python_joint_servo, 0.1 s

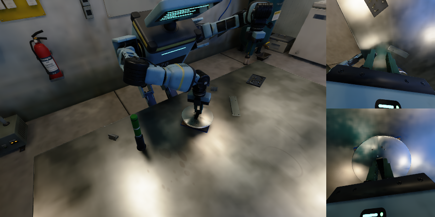R joints 134 18 -112 104 95 -67 -41, 473 -38 56, 5 4 -100, 82 57 6, 16. L joints 153 72 -95 115 -70 108 109, 411 371 268, 0 0 -100, 89 -45 0, 31. Torso joints 335. Base. Camera 934 -509 674, -65 35 -68, 52 86 -5
right.servo_j([2.347, 0.317, -1.957, 1.820, 1.658, -1.169, -0.724])
right.gripper.move(0.016)
left.servo_j([2.674, 1.257, -1.663, 2.009, -1.222, 1.883, 1.901])
left.gripper.move(0.031)
torso.move(0.335)
base.move(0.000, 0.000, 0.000)

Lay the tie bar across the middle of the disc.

right.servo_j([2.350, 0.320, -1.956, 1.831, 1.659, -1.172, -0.717])
right.gripper.move(0.000)
left.servo_j([2.675, 1.258, -1.662, 2.011, -1.220, 1.884, 1.902])
